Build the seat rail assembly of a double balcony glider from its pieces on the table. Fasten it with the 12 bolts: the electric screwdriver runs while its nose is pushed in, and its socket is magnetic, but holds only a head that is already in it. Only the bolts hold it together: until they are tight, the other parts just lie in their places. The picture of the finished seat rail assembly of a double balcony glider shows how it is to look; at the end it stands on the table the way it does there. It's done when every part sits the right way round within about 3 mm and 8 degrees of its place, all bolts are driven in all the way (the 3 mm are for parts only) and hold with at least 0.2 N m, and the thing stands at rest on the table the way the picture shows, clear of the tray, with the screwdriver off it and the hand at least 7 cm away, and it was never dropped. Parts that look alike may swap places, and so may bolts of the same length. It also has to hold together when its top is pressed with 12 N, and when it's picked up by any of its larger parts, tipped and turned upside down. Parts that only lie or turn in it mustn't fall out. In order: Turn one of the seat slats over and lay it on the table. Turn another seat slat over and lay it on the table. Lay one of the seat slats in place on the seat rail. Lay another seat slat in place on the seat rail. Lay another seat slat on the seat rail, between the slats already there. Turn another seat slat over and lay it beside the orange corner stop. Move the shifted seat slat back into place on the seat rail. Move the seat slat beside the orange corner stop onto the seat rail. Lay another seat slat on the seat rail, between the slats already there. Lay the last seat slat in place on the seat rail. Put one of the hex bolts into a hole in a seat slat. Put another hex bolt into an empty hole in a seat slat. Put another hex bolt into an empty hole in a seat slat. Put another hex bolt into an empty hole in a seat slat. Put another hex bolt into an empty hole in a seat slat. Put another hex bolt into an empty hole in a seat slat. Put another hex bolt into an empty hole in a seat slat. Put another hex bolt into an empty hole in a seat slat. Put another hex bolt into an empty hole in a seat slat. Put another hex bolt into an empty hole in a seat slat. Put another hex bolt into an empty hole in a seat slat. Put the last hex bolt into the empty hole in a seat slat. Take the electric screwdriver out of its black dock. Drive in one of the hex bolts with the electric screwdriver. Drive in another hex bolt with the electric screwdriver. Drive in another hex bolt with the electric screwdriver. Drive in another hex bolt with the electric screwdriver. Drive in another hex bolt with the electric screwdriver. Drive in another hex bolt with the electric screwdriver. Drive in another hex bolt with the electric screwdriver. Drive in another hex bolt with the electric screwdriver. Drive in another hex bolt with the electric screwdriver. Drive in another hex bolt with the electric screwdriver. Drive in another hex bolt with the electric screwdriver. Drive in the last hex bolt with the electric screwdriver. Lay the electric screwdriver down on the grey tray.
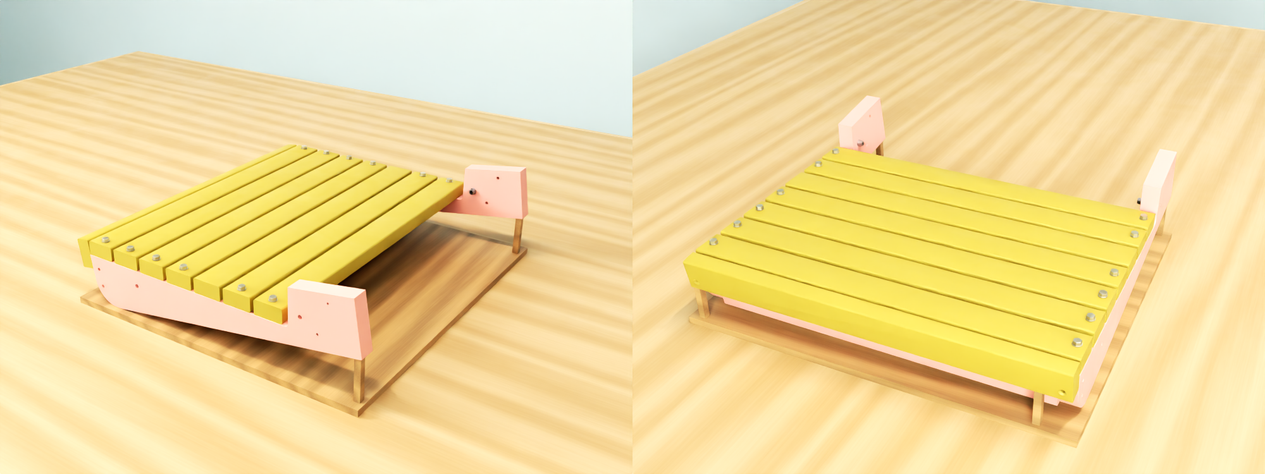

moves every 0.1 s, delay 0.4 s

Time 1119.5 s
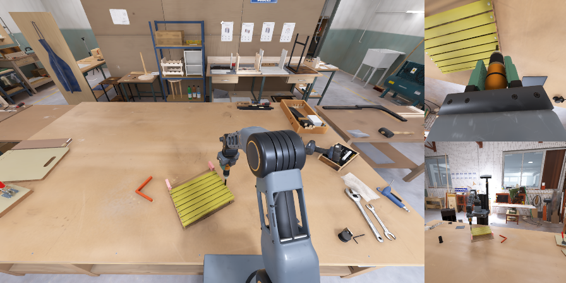C540 R522659386493598516589499546034e537561310

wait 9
R500500499
hold
R501502499
R501503500
hold
R501503499
R500503499
R500503499
hold
hold
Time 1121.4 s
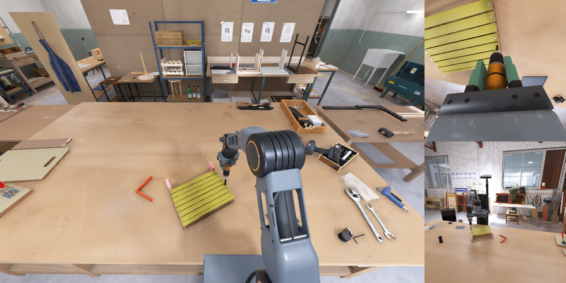C540 R522659387493598516589499546034e537561311

hold
hold
R501504499
hold
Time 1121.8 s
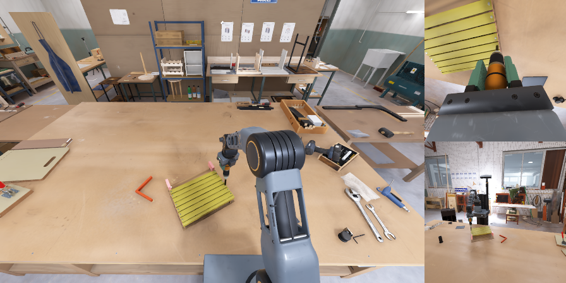C540 R522660386493598516589499546034e537561311

hold
hold
hold
R500503500
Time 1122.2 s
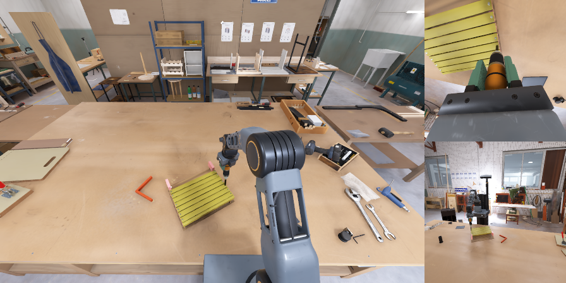C540 R522660386493598516589499546034e537561311

hold
hold
hold
R501504500
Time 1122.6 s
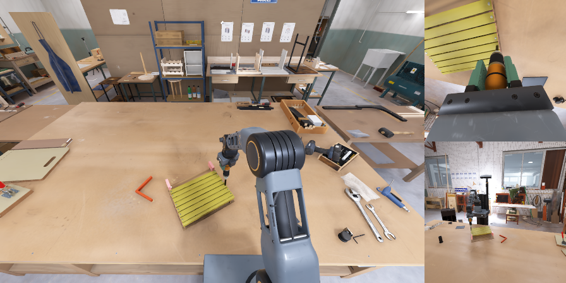C540 R522660386493598516589499546034e537561311

hold
hold
hold
hold
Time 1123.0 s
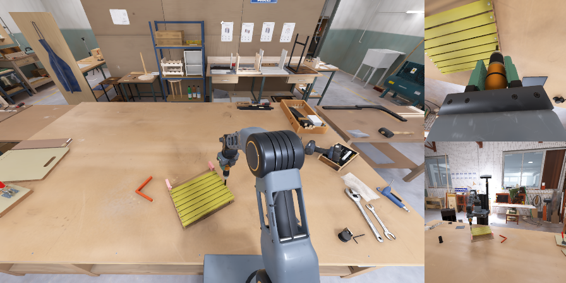C540 R521660387493598516589499546034e537561311

hold
hold
hold
hold
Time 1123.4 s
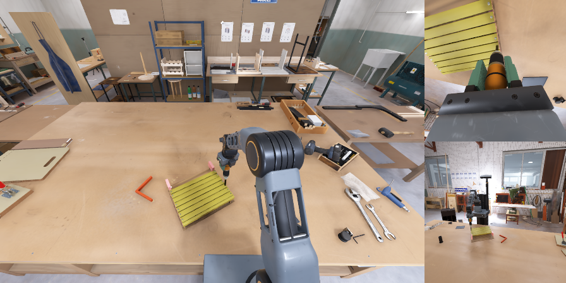C540 R522660387493599516589499546034e537562311

hold
hold
R500503500
R500504500
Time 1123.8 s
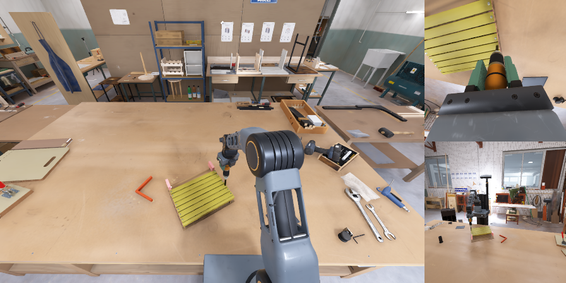C540 R522660387493599516589499546034e537562311

hold
hold
hold
R501503499
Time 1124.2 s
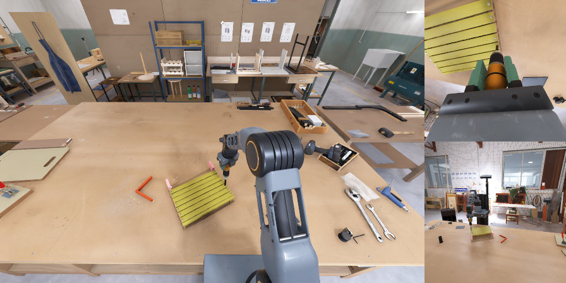C540 R521661387493599516589499546034e537562312

hold
hold
R500503500
hold
